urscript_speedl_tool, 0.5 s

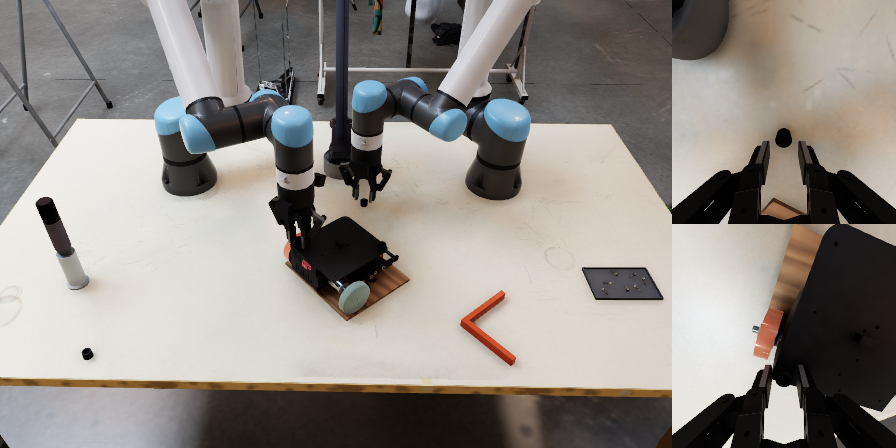R -82 818 919, 0 100 0, 85 0 -52, 27. L 73 890 1167, -1 100 0, 96 1 -28, 33. Camera 937, 0 65 76, 100 0 0

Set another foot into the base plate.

speedl(in_tool([-0.045, -0.026, -0.046, 0.04, -0.01, 0.17]), a=5) # right
rq_move(158) # right
speedl(in_tool([-0.001, 0.003, -0.012, 0.19, 0.08, 0.55]), a=5) # left
rq_move(158) # left
